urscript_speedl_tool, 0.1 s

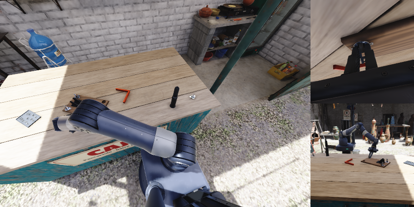R -453 676 367, 15 75 64, -97 0 23, 13. Base. Camera 1469, 0 82 57, 100 0 0

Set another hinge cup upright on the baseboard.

speedl(in_tool([0.008, 0.000, 0.007, -0.02, -0.05, -0.03]), a=5)
rq_move(255)
set_base([0.000, 0.000, 0.00])
